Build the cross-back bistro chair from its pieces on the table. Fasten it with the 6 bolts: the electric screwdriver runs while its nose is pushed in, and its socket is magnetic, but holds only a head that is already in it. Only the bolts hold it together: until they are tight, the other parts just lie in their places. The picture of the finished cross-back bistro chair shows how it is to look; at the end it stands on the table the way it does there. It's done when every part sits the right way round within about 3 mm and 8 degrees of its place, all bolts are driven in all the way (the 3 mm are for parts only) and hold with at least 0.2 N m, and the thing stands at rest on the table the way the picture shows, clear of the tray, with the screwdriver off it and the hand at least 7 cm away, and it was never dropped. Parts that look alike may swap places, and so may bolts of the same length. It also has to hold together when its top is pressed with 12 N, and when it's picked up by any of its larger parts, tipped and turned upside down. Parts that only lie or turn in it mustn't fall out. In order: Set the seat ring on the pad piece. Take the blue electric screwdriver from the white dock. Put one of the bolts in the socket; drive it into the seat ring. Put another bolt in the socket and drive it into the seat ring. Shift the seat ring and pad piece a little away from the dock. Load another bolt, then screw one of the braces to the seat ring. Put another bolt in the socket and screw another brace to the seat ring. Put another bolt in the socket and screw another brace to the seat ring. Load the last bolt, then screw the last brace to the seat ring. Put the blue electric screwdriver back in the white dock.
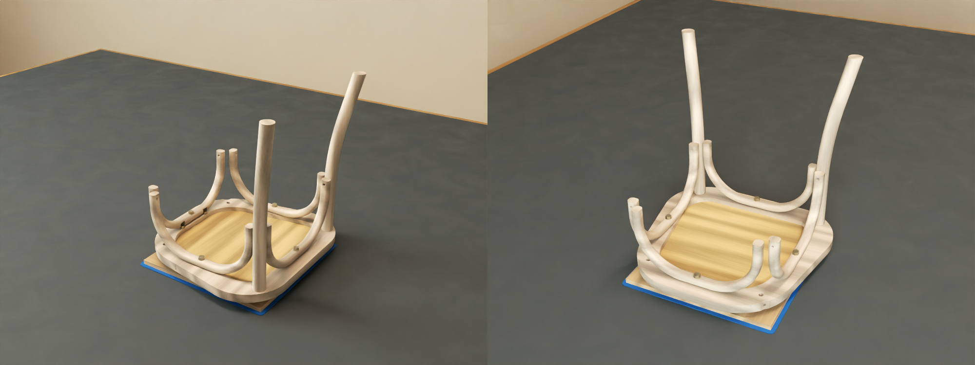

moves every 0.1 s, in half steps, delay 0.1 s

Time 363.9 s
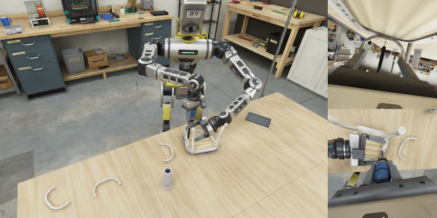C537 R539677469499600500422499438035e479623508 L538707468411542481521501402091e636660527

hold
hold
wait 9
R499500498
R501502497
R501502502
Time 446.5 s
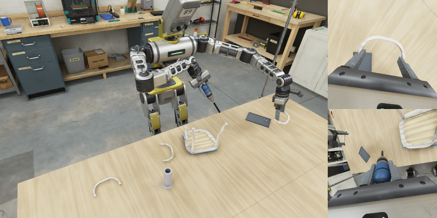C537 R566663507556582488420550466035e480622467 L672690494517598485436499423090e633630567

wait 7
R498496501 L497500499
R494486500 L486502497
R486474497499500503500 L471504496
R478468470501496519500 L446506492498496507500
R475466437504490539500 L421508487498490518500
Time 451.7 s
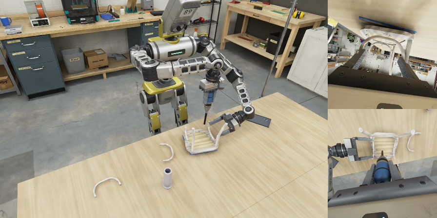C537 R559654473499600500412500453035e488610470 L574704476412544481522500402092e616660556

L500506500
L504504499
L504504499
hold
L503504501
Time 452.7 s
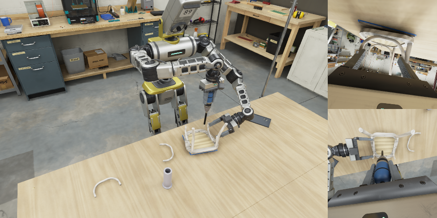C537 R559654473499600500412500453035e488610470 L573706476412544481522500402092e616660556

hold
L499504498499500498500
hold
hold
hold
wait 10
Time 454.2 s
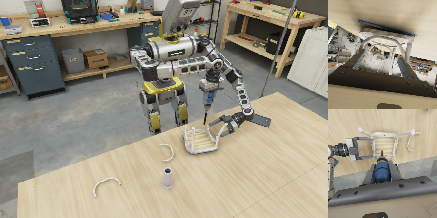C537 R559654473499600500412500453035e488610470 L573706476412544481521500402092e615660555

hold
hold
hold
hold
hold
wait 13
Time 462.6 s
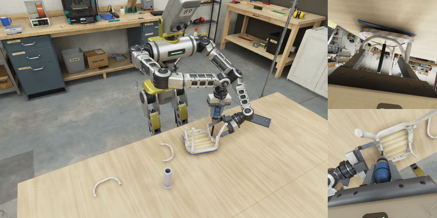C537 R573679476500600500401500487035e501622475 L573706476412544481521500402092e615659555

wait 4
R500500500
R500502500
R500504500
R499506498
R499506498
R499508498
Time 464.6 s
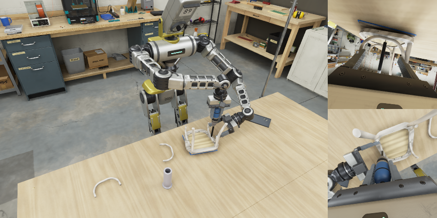C537 R573681476500600500401500487035e501624475 L573706476413544481522500402092e615660555

hold
hold
hold
hold
hold
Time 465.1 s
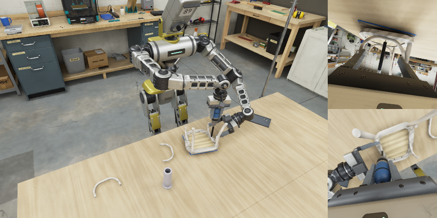C537 R573681476500600500401500487035e501624475 L573706476413544481522500402092e615660555

hold
hold
hold
hold
R500514500
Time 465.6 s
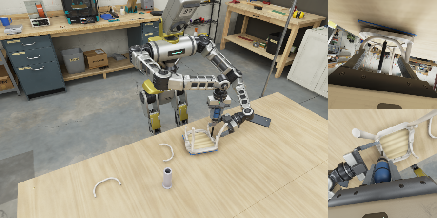C537 R573681476500600500401500487035e501624475 L573706476413544481522500402092e615660555

hold
hold
hold
hold
hold
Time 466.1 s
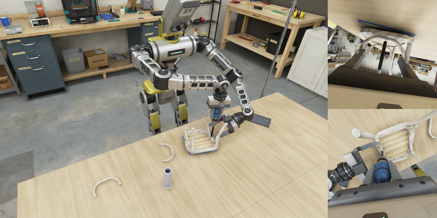C537 R573681477500600500401500487035e501624475 L573706476413544481522500402092e615660555

hold
hold
hold
hold
R497512499
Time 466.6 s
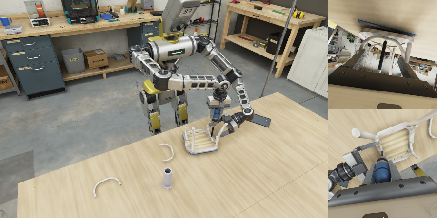C537 R573682477500600500401500487035e501624475 L573706476413544481522500402092e615660555

R497514499
hold
R500514500
hold
hold
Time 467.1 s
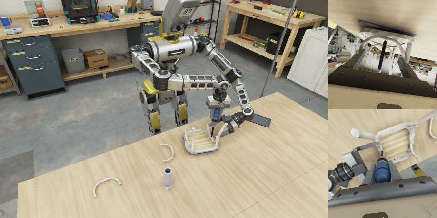C537 R573682476500600500401500487035e501624475 L573706476413544481522500402092e615660555

hold
hold
hold
hold
R498514501
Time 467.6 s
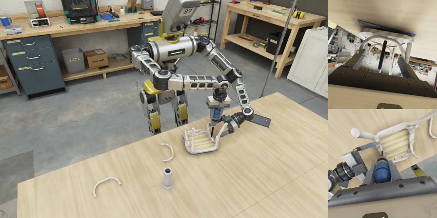C537 R573682476500600500401500487035e501624475 L573706476413544481522500402092e615660555

hold
R500514500
hold
R499514498
hold
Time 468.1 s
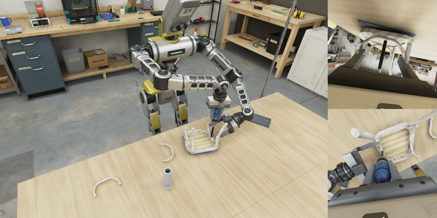C537 R573682477500600500401500487035e501624475 L573706476413544481522500402092e615660555

R499516498
hold
hold
hold
hold
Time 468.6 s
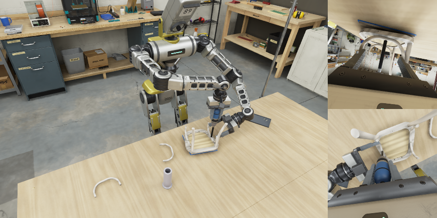C537 R573682476500600500401500487035e501625475 L573706476413544481522500402092e615660555

R500516500
hold
R500516500
hold
hold
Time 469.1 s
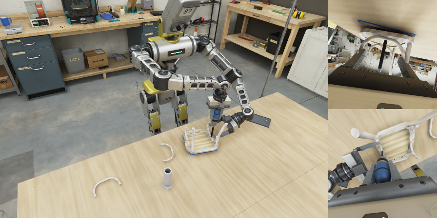C537 R573682476500600500401500486035e501625475 L573706476413544481521500402092e615660555

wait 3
R500510500
R498504501
R500500500e497492499
R500498500
R500494500
R502488499 L501504497502500499490
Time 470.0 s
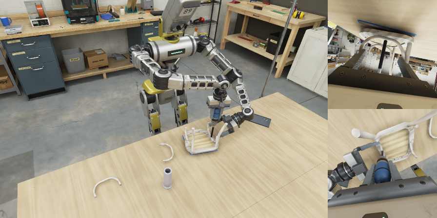C537 R573681476500600500401500487035e501623475 L573706476413544481521500402092e615659555

R500468500 L502504499502500499490
R501446502 L498500501500500500500
R499432503
R500424500
R499428498 L507498502
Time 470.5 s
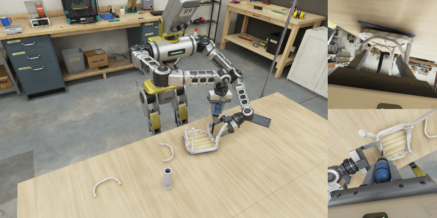C537 R573672477500600500401500487035e501619475 L573707476413545481522500402082e615659555

R497440499 L517492505500500500503
R497464499 L530484506
R498486501 L539478509500500500495
L537480508
L527488505
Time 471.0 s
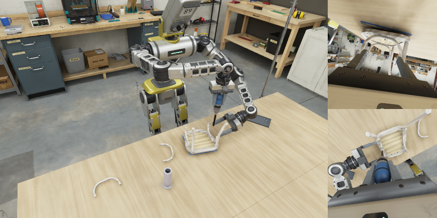C537 R573659476500600500401500487035e501613475 L579704478413545480522500402080e617658557

L514494503
hold
hold
hold
L500500500
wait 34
L506500504
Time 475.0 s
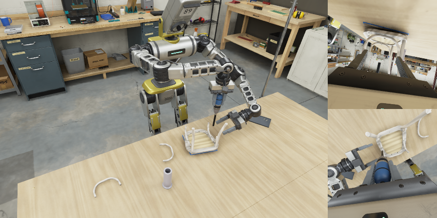C537 R573659476500600500401500487035e501613475 L583702478413545481522500402080e618657557

L517502511
L537502520495502498500
L559504534486508490500
L573506543476516481490
L575508541466524472500
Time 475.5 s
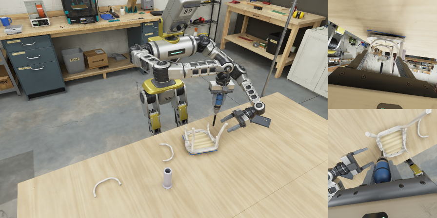C537 R573659476500600500401500487035e501613475 L593703484414548481518492402080e621656561

L569508537460530468483
L563510532459532468500
L558510530460534468492
L558508530462538467500
L557506528464540466492e520478520
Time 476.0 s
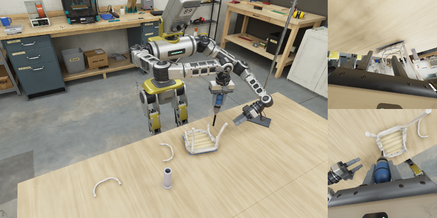C537 R573659476500600500401500487035e501613475 L610705494426566483482457411053e626652568

Re501492502 L555508527467540467500
L552508526467542469493
L549508524469544469500
L549508524472546470492
L548510527474546469500
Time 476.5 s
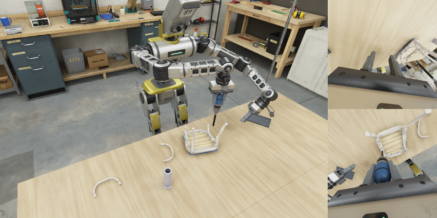C537 R573659476500600500401500487035e501612475 L625707501443581487438447443030e630648574

L551508528476548470493
L553508528478550470500
L555506527481550471492
L554506525483552470500
L555506527485552471494e507482514
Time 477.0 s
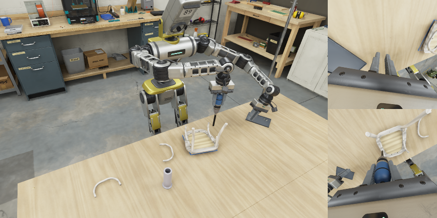C537 R573659476500600500401500487035e501612475 L639709509462592491408462489015e633645579

L555508529488554473500
L556508531490554472500
L558508530492556473500
L566506533495556474500
L572508540497556474500
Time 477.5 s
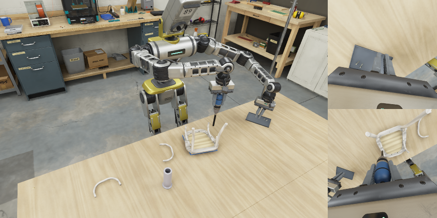C537 R573659476500600500401500487035e501612475 L654712517484599495409487540009e634641583

L571514542498548477500
L568526539499532485500
L553530529501518491500
L526526512
L506516500
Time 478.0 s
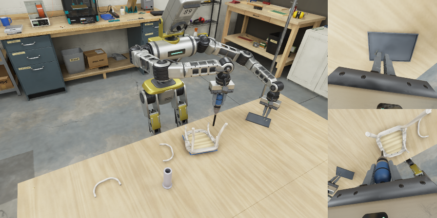C537 R573659476500600500401500487035e501612475 L671717526497600497426500567009e634641586

hold
hold
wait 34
L501502502
L501506504500502500500
L502510506500504500504
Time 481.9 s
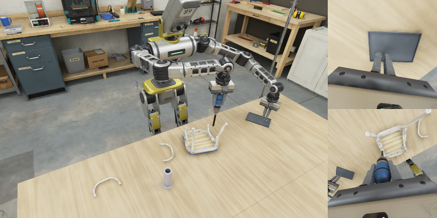C537 R573659476500600500401500487035e501612475 L671719526498600497426500567009e634642585

L505518509500506500500
L509524514500508500500
L508524510
L506520504
L503512501
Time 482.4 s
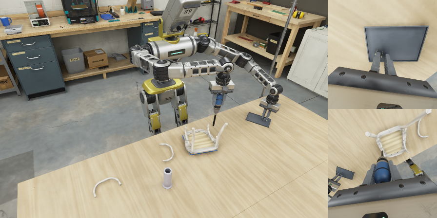C537 R573659476500600500401500487035e501612475 L673724529497600498429500570013e633644584

L501506502
hold
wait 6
L500504500500500500497
hold
hold
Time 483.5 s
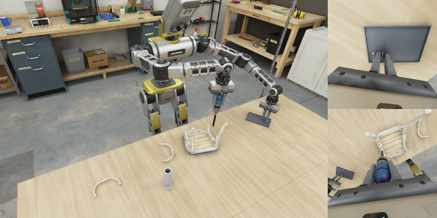C537 R573659476500600500401500487035e501612475 L673725529498600497429500570012e633645584

R502498499 L500504500500502500497
hold
hold
hold
L498502501
L497500503
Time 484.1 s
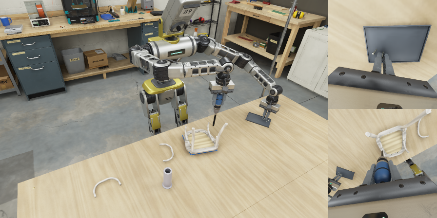C537 R573659476500600500401500487035e501612475 L673725529498600498430500571006e633645584

L497498503
L497498503
L494498502
hold
L496500501
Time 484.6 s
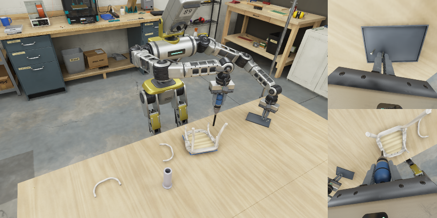C537 R573659476500600500401500487035e501612475 L672725529498600498430500571006e633645585

L498502501500498500506
hold
hold
L500494500
L500488500
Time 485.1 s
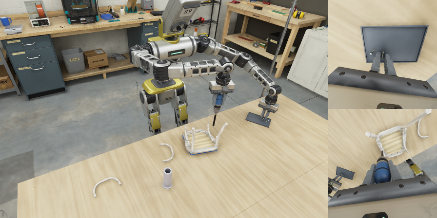C537 R573659476500600500401500487035e501612475 L671725529498600498429500570012e633645586

L496478495
L491474488
L489478487e504486500
L490488491
L494494496
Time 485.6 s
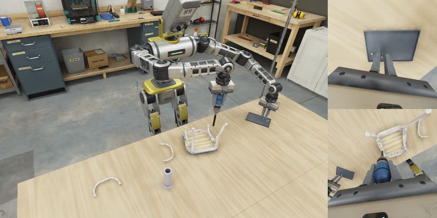C537 R573659476500600500401500487035e501612475 L670719527498600497429500571012e634642587

hold
hold
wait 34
L500502500
L499506498
L500512500500496500497
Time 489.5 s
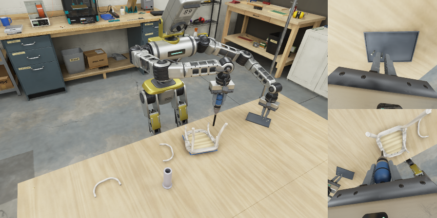C537 R573659476500600500401500487035e501612475 L669719527498600498429500570012e634642587

L501520502500494500500
L499524503500494500500
L498522501
L500514500
L500508500
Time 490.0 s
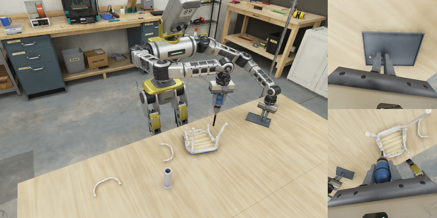C537 R573659476500600500401500487035e501612475 L669725527498600497426500568009e633644585

hold
L498504501
L498504501500500500497
hold
hold
L500504500498500501497
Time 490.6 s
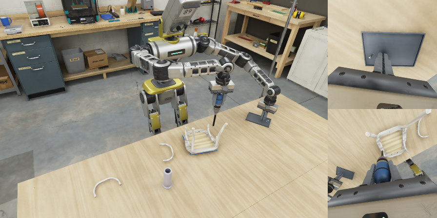C537 R573659476500600500401500487035e501612475 L669725527498600497426500568003e633645585

hold
hold
L500504500500500500509
hold
hold
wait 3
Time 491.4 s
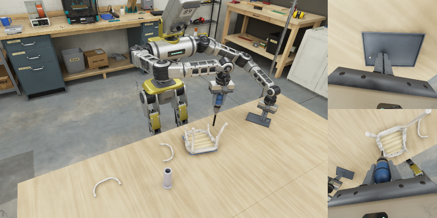C537 R573659476500600500401500487035e501612475 L669725527498600497426501568002e633645585

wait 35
R500494500 L498500501
R500482500 L498488501
R498472507499498496500 L489472498501496502500
R491472533496496484500 L459458487503480508500
R481478558492492471500 L430456479507464512500
